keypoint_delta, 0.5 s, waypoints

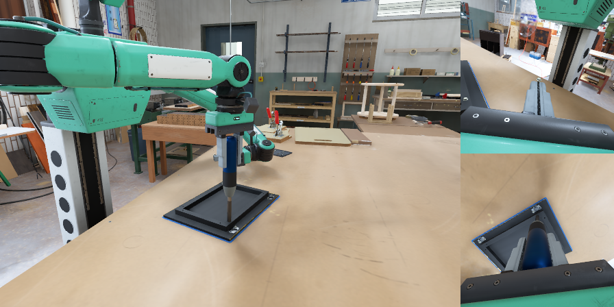R 0 201 639, 0 100 0, -78 0 -63, 34. L -52 312 1025, -95 5 -32, -32 0 95, 2. Base. Camera 391, 0 28 96, 100 0 0

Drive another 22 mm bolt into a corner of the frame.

R490462547475499479528500522 L500500500502500496499500505 B500500500
